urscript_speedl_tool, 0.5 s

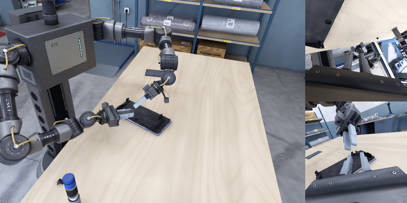R -72 696 849, 90 9 42, 42 0 -91, 24. L -43 665 874, -73 58 -35, 1 -51 -86, 19. Base. Camera 1575, 3 59 81, 100 -6 0

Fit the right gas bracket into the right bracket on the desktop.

speedl(in_tool([0.000, 0.000, 0.000, 0.00, 0.00, 0.00]), a=5) # right
rq_move(255) # right
speedl(in_tool([0.001, 0.000, 0.035, 0.00, 0.00, 0.00]), a=5) # left
rq_move(210) # left
set_base([0.000, 0.000, 0.000])
